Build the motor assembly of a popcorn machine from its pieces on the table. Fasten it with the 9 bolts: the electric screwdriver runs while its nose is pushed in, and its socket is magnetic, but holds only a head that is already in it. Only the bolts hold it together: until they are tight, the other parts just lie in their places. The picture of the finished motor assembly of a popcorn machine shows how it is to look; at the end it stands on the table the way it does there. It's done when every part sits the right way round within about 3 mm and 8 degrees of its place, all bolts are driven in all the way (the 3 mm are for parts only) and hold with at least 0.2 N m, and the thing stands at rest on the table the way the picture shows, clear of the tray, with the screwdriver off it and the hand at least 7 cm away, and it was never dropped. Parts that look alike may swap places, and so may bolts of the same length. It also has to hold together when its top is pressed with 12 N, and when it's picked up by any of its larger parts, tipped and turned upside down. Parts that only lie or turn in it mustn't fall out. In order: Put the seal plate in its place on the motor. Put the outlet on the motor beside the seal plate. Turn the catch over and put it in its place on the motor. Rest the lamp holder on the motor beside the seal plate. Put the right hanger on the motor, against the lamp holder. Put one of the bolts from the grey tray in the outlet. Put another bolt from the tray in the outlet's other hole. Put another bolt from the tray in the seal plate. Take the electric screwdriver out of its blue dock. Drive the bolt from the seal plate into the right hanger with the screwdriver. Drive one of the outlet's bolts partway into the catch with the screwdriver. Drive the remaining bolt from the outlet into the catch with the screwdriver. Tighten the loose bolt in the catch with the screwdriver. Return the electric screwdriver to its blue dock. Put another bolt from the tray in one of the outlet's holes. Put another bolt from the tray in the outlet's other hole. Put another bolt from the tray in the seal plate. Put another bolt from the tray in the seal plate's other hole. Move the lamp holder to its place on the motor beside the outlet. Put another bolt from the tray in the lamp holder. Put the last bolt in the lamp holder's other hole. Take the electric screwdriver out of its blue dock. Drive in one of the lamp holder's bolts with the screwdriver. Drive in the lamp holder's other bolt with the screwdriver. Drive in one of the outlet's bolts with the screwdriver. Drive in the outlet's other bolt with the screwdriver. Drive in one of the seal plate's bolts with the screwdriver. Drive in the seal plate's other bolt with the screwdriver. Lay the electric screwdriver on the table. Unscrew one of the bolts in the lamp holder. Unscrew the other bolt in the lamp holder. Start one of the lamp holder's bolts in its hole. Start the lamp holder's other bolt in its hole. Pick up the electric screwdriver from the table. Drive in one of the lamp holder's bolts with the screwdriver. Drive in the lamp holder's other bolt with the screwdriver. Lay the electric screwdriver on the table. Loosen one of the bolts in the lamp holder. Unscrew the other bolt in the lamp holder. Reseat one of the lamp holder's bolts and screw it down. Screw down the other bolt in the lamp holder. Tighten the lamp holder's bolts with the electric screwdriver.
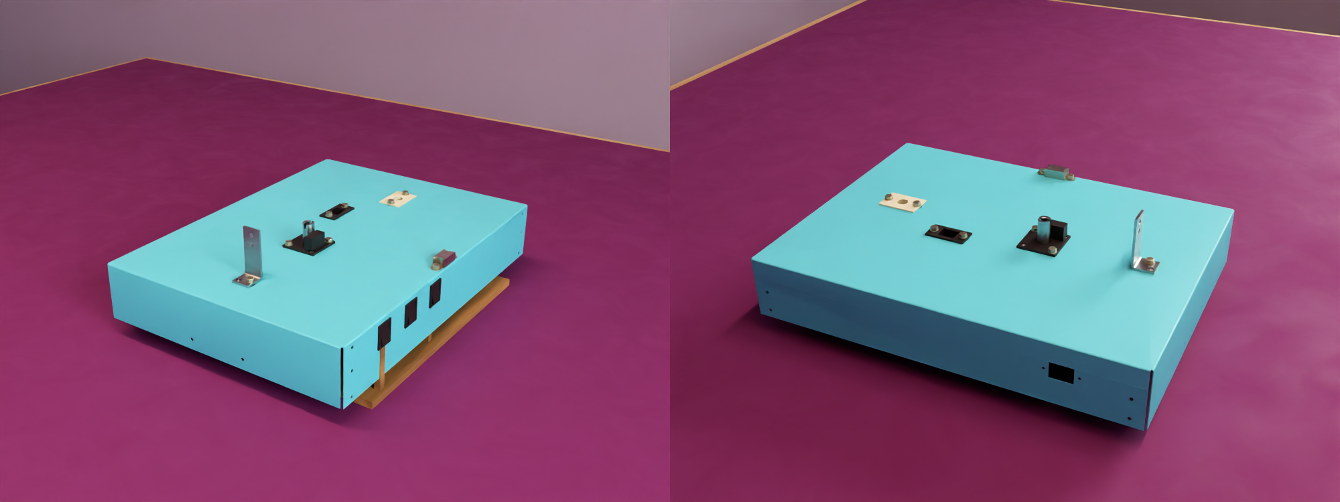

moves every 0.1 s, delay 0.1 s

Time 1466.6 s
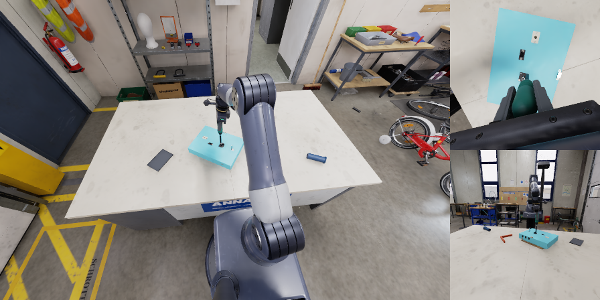C554 R484659406485599498494501600031e512558336 E494554

R501500499
hold
R501498499
hold
hold
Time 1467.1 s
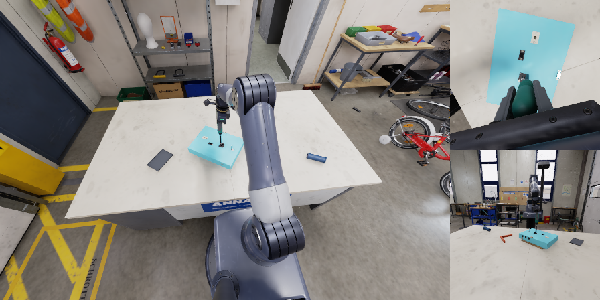C554 R484659406485599498494501600031e512558336 E494554

hold
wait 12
R501499499
R501501498
R501503498
R501504498
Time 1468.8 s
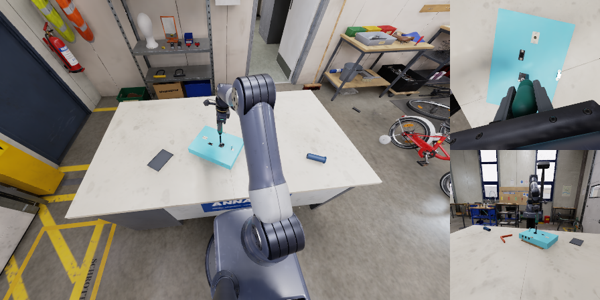C554 R484659406485599499494500600031e512558336 E494554

R501504499
hold
hold
R501503498
hold
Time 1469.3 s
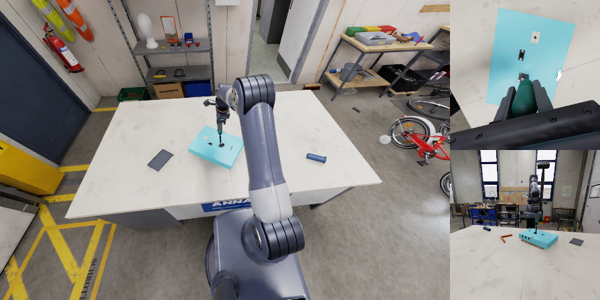C554 R484659406485599499494501600031e512559336 E494554

R501503498
hold
R501504498
hold
hold
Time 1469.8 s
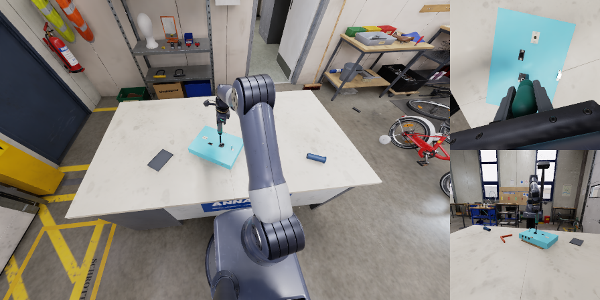C554 R484660406485599499494500600031e512559336 E494554

hold
hold
hold
hold
R501504498
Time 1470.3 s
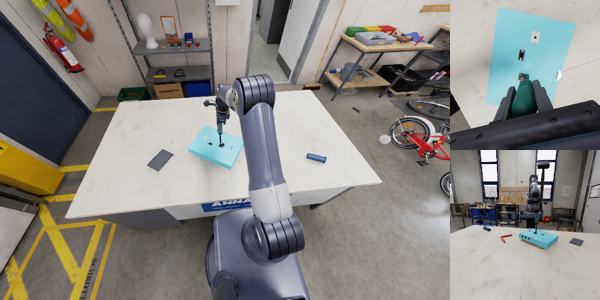C554 R484660406485599499494500600031e512559336 E494554

hold
hold
hold
hold
hold
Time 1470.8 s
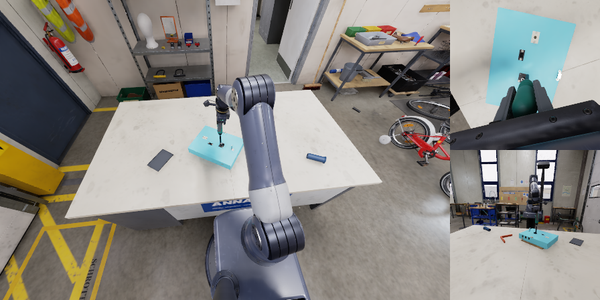C554 R484660406485599499494500600031e511559336 E494554

hold
R501504499
hold
hold
hold
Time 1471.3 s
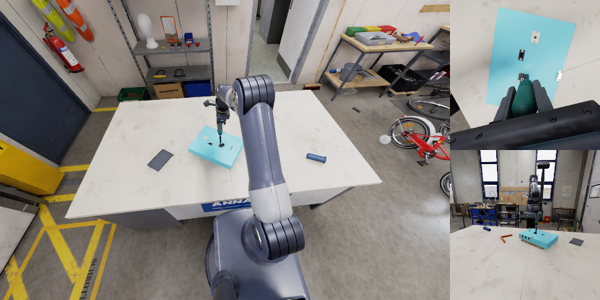C554 R484660406485599498494501600031e511559337 E494554

hold
hold
R501504498
hold
hold
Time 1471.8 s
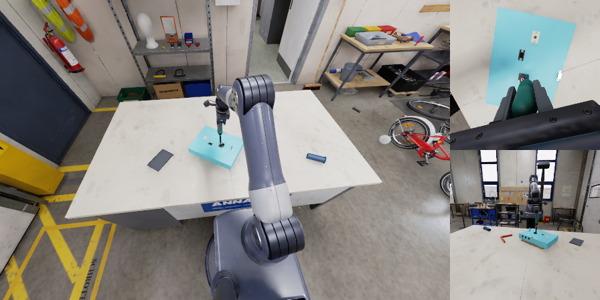C554 R484660406485599499494500600031e511559337 E494554

hold
hold
hold
hold
R501504498
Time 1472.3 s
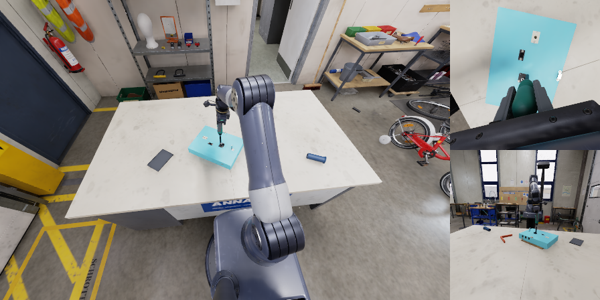C554 R484660406485599499494500600031e511559337 E494554

hold
hold
hold
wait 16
R501502498
R501498498
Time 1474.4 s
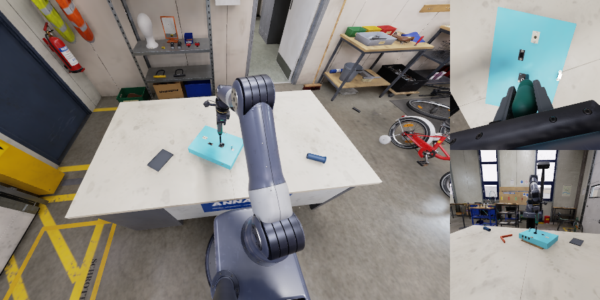C554 R484661406485599499494500600031e511559336 E494554

R501493498
R501488498
R502482498
R505481498
R506486499
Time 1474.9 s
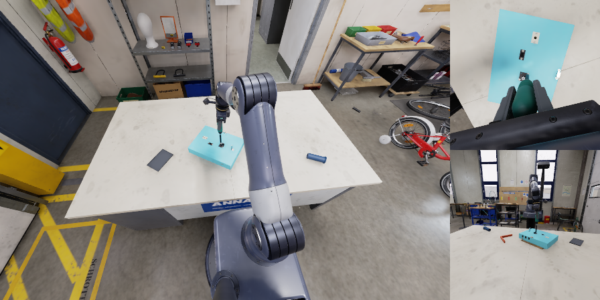C554 R484656405485599498494501600031e512557334 E494554

R504492499
hold
hold
hold
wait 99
R501493499
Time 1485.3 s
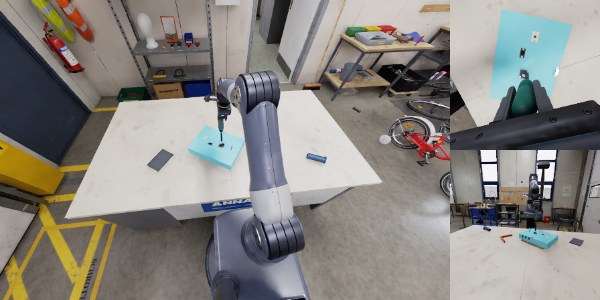C554 R485653405485599498494501600031e513555333 E494554

R500483498
R497478500503498497500
R491479504506493492500
R486484506508490488500
R485488506509489486500
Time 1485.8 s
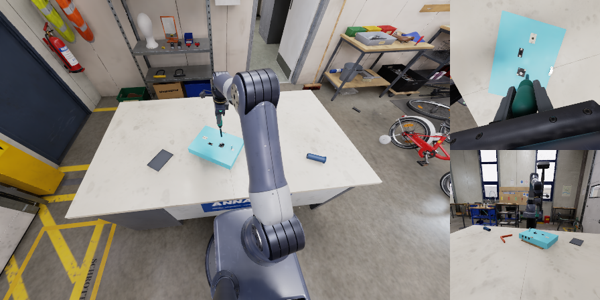C554 R482644407496600505485495599031e509553330 E494554

R485492505509488486500
R486496505509489487500
R487500506509489487500
R488502507509489487500
R489504506509489487500
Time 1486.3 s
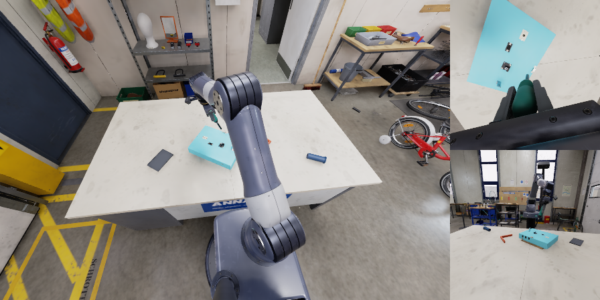C554 R474643411518595524461485591031e499554327 E494554

R489505504509489487500
R490508504509489487500
R491510504509489487500
R491512505509489487500
R491514504509489487500
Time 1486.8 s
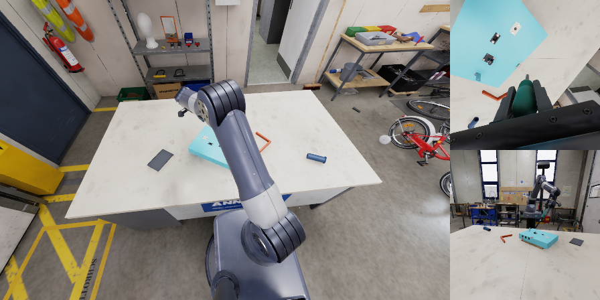C554 R468649414534583545439483577031e490559326 E494554

R491516504509489487500
R492516503509489487500
R493518503509489486500
R494520503509489486500
R495524503509489487500
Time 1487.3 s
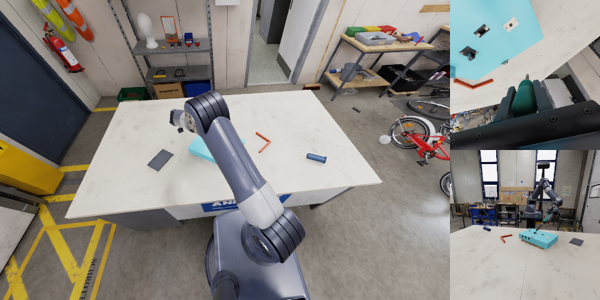C554 R463659417541563566420490560031e481568327 E494554

R495529503509489488500
R495531503508490489500
R495529502507492491500
R497525501505494493500
R500520501503497495500
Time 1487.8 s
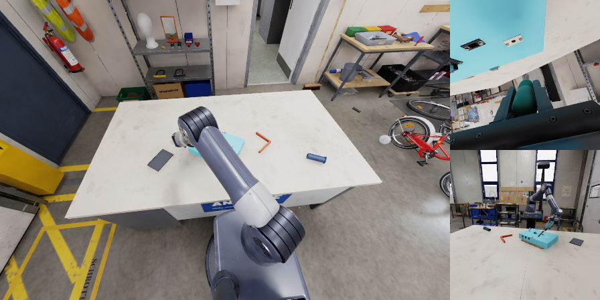C554 R460675419539546580410499544031e473583331 E494554

R501513500502498497500
R501504499
R501499499
hold
hold
hold
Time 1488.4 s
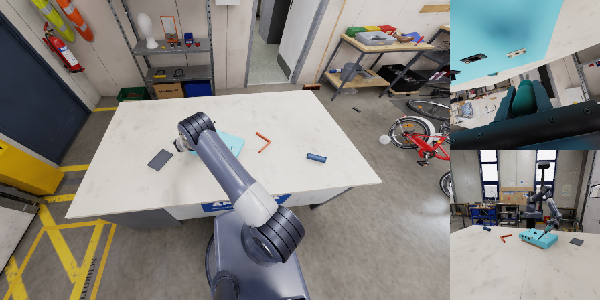C554 R460679419539544581410500543031e472587332 E494554

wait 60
R501491499
R502481499500501501500
R511475499498504505500
R522476500495509510500
R528479501493512513500
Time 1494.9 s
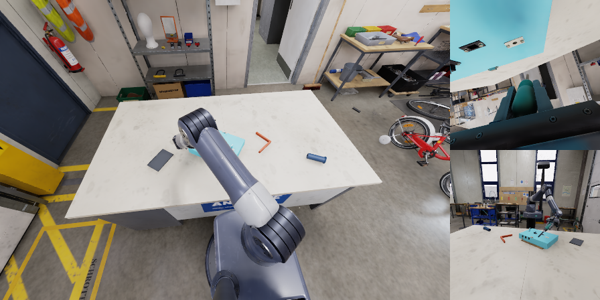C554 R462673419539546580411498545031e475581331 E494554

R528484500492513514500
R525486500492513514500
R524487500492513515500
R523487501492512515500
R523488501492512514500
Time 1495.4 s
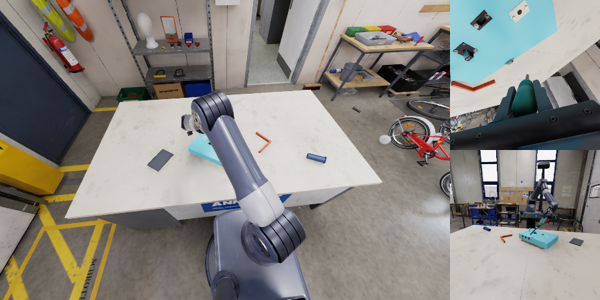C554 R477664420540570558429484568031e489566332 E494554

R523489501491513514500
R524490500492513515500
R523490500492513515500
R522489500492513514500
R521489500492513514500
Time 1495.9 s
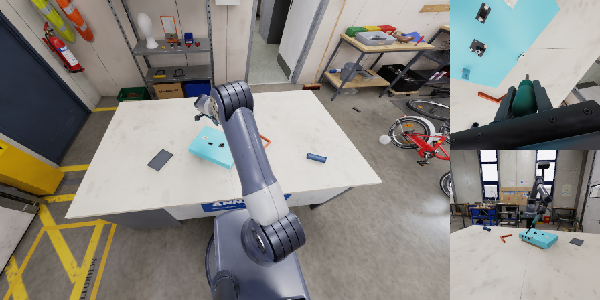C554 R489660420529589536453481586031e502561334 E494554

R521488500492513514500
R521487500492513515500
R521487500492512515500
R522487500492512514500
R523488500491513514500
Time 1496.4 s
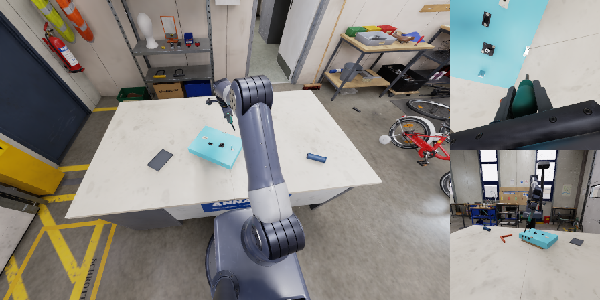C554 R500653421509598516480486597031e514560337 E494554

R524488501492512514500
R523489502493511513500
R519490502494509510500
R516491501496507507500
R510494500498504504500
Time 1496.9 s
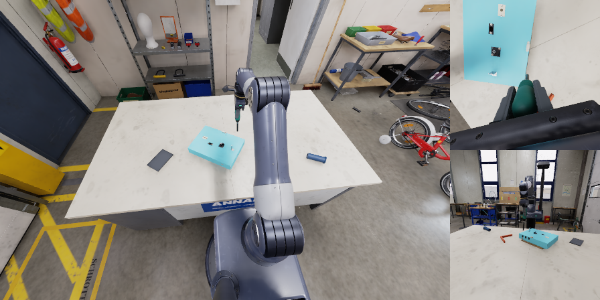C554 R510648422489599502502498600031e523562341 E494554

hold
hold
R500498499500500500500
hold
hold
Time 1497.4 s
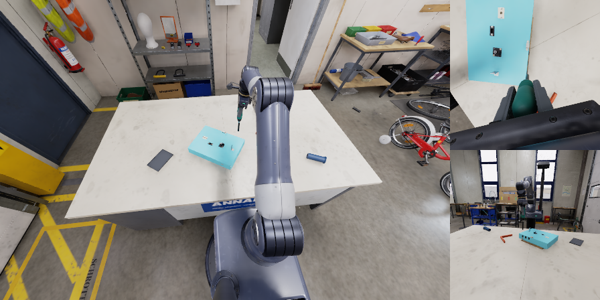C554 R512647422485599501505500600031e526563341 E494554

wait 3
B500503500
B500512500
B500525500
B499539500
B499550500
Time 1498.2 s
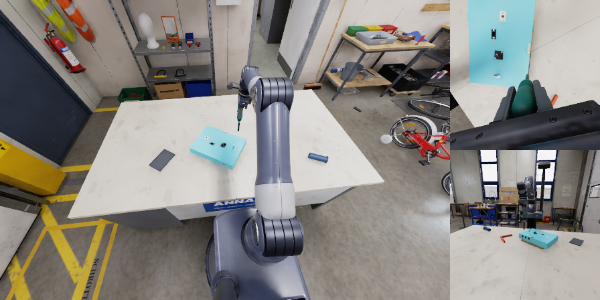C554 R510647422485599501505500600031e523563341 E494554

B499556500
B499559500
B499558501
B500553501
B500546500
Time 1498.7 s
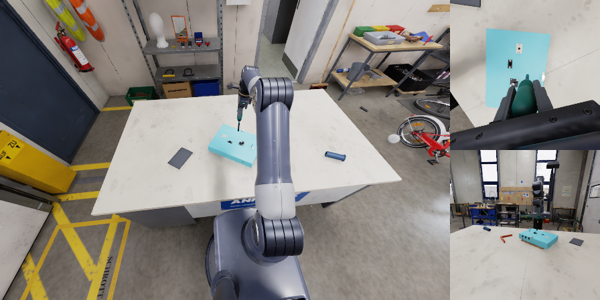C554 R521646420485599501506500600031e533561339 E494554

B500535500
B499522500
hold
hold
hold
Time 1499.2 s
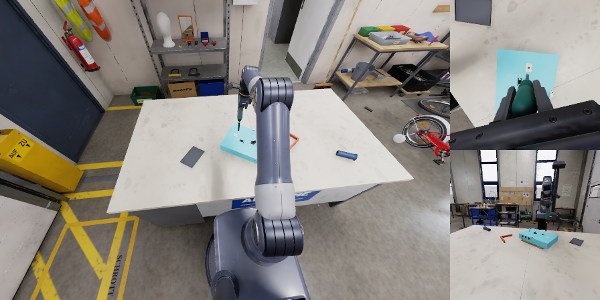C554 R522646421485599501506500600031e535561340 E494554

hold
hold
hold
hold
hold
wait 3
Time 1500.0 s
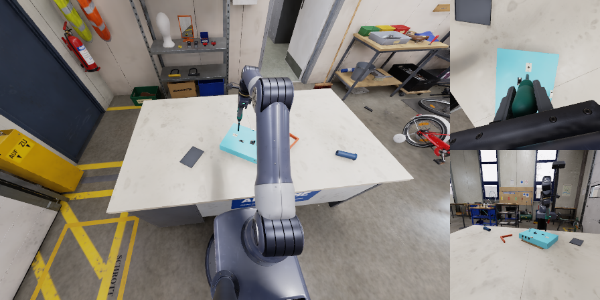C554 R515648423485599501506500600031e527563341 E494554

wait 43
R500503500
R500509500
R501512500
R502511499
R502506499
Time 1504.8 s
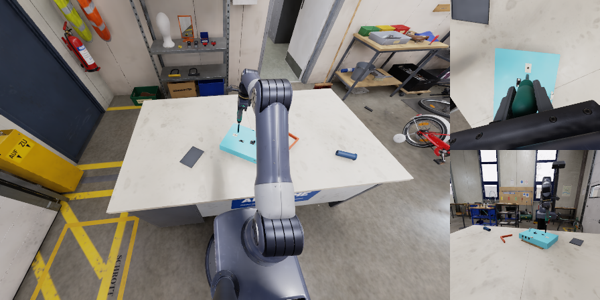C554 R515653423485599501506500600031e527565343 E494554

R501501499
hold
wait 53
R500499499
R499501500
R497504500
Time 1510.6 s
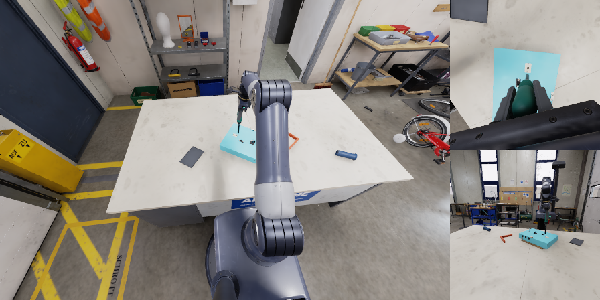C554 R515654423485599501506500600031e527566343 E494554

R497504500
R498503500
R499503500
R499503499
R499503499
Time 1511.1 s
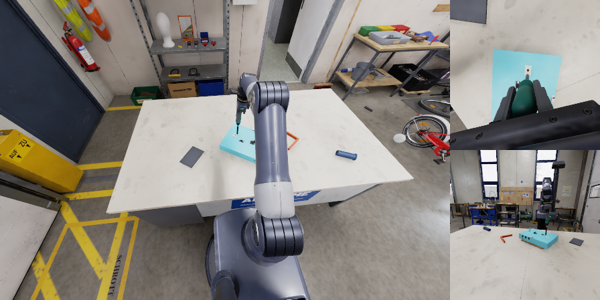C554 R513657424485599501506500600031e526567344 E494554

R500504499
R501504499
R501503499
hold
hold
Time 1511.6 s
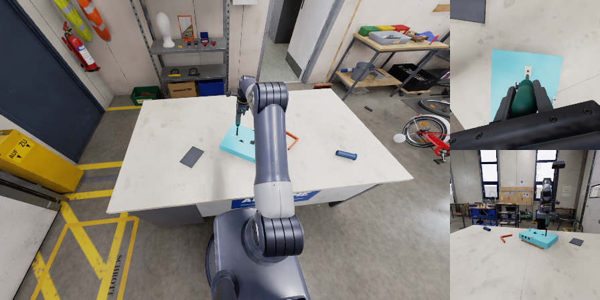C554 R513659424485599501506500600031e526568345 E494554

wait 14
R500499499
hold
R500500499
hold
R501500499
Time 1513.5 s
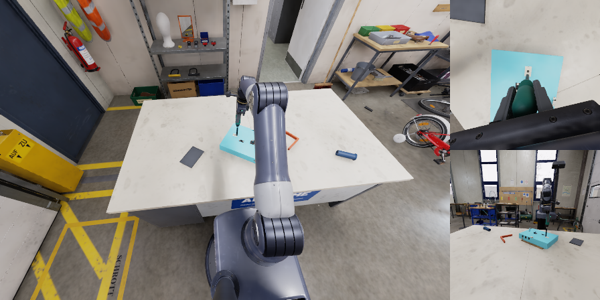C554 R513660424485599501506500600031e526569345 E494554

R501500499
hold
R501499498
R501499499
R501499499499500500500
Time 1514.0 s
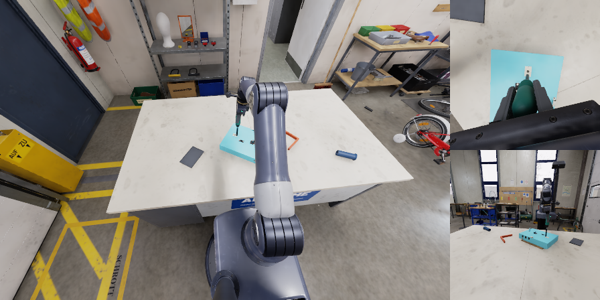C554 R513660423485599501506500600031e526569345 E494554

R501498499500500500500
R501498498500500500500
hold
hold
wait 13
R500498499499499500500
